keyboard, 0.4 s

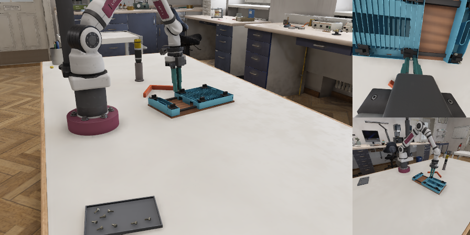R 4 380 1255, 6 99 -9, -82 0 -57, 10. Camera 1186, 0 38 93, 100 0 0

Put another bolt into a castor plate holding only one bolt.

> a3 r16 s32 q1 z4
